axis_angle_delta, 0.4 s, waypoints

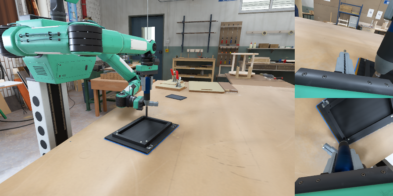R 508 124 186, 0 -1 -100, -42 -91 1, 34. L 532 197 79, 97 25 -5, 26 -97 1, 2. Base. Camera 913 -687 391, -43 86 -28, 90 44 0

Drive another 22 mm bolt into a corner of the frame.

right position: 0.1 0.0 0.9; rotation: 0.99 0.02 -0.11 0.2; gripper: 0.0
left position: 0.1 0.0 0.0; gripper: 0.0
base: 0.0 0.0 0.0
